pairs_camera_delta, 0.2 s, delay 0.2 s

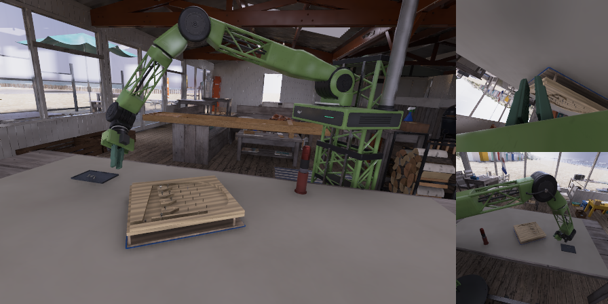R -406 60 817, 15 87 -47, 50 34 80, 12. Base. Camera 379, 5 -96 -26

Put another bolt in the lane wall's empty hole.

position x=-43 y=-4 z=+38 rotation rx=-2.9 ry=+15.9 rz=-7.8
